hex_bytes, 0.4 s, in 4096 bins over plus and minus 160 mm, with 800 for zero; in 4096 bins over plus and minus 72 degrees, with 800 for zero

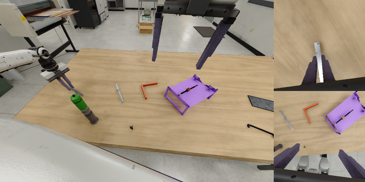R 125 167 271, 0 100 0, 95 0 -31, 128. L -475 499 456, 6 100 1, 53 -4 85, 14. Base. Head 18 50. Camera 538, 0 76 65, 100 0 0

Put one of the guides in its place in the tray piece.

8008008008008008000005D08B16A87D0742821FFA800800800800800
